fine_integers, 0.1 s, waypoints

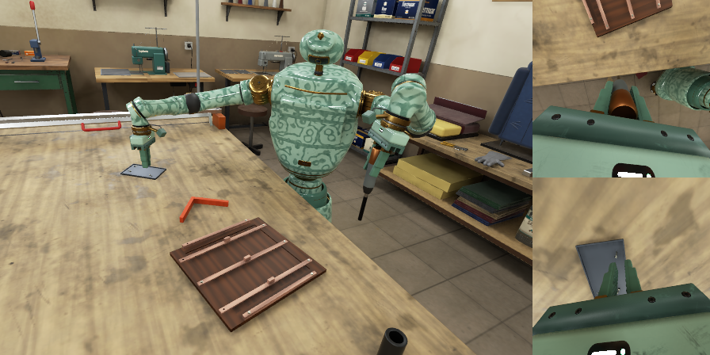R 517 -571 59, 4 7 -100, 98 19 6, 14. L 660 228 260, 8 -20 -98, -93 -37 0, 30. Base. Camera 1481 126 598, -87 -20 -45, -26 96 8
51657,-57098,5948,-19910,-24178,-1233,1400,66020,22794,25999,24931,-16833,2745,2979,0,0,0

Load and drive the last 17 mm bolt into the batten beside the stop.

51732,-61220,5948,-23063,-21237,-573,1400,65957,22831,26035,24928,-16831,2744,32,-2,-32,6
